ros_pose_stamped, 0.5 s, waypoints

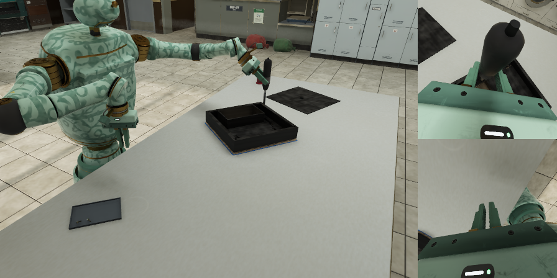R 401 -198 888, 1 1 -100, -87 -50 -1, 9. L 680 438 978, 74 14 -66, 19 -98 0, 35. Base. Camera 1088 -805 1407, -43 75 -50, 87 50 0
right_pose: {position: {x: 0.4010, y: -0.1981, z: 0.8878}, orientation: {x: -0.865, y: 0.501, z: 0.001, w: 0.006}}
right_gripper: {position: 0.0091}
left_pose: {position: {x: 0.6801, y: 0.4381, z: 0.9775}, orientation: {x: -0.906, y: -0.086, z: -0.413, w: 0.038}}
left_gripper: {position: 0.0348}
base: {forward: 0.0000, left: 0.0000, turn_left: 0.000}

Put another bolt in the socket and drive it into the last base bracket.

right_pose: {position: {x: 0.4010, y: -0.1983, z: 0.8881}, orientation: {x: -0.865, y: 0.502, z: 0.001, w: 0.004}}
right_gripper: {position: 0.0095}
left_pose: {position: {x: 0.6858, y: 0.4508, z: 0.9244}, orientation: {x: -0.903, y: -0.093, z: -0.416, w: 0.044}}
left_gripper: {position: 0.0258}
